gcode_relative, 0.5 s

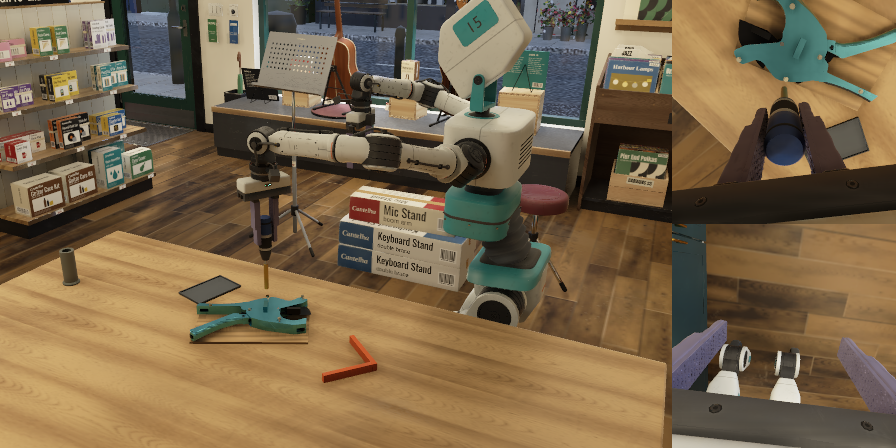R 486 -63 253, 0 0 -100, -1 -100 0, 128. L 462 558 204, 0 0 -100, 50 86 0, 35. Base. Camera -398 1856 868, 42 -83 -37, -89 -46 1

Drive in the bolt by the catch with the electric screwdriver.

T2 G91 G1 X-3.3 Y5.4 Z3.2 A0.0 B0.0 C0.0 S24.8
